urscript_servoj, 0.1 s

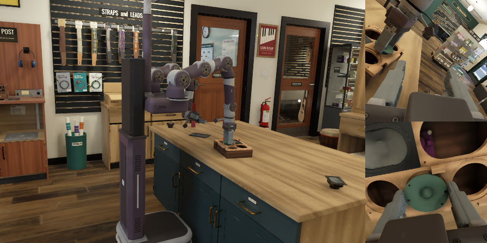R joints -4 68 -4 108 0 8 17, 439 -160 81, 0 0 -100, -21 -98 0, 65. L joints 16 74 24 88 -107 -89 24, 354 53 185, -2 -100 0, -87 2 49, 62. Torso joints 809. Base. Camera -633 -1663 554, 44 88 -19, 90 -44 3
servoj([-0.0753, 1.1946, -0.0750, 1.8808, -0.0050, 0.1410, 0.2941]) # right
rq_move(78) # right
servoj([0.2805, 1.2915, 0.4229, 1.5396, -1.8674, -1.5494, 0.4130]) # left
rq_move(88) # left
set_torso([0.809])
set_base([0.000, 0.000, 0.0000])

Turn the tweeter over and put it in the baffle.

servoj([-0.0763, 1.2030, -0.0725, 1.8750, -0.0072, 0.1358, 0.2972]) # right
rq_move(95) # right
servoj([0.2803, 1.2921, 0.4228, 1.5391, -1.8675, -1.5505, 0.4128]) # left
set_base([0.000, 0.000, 0.0002])
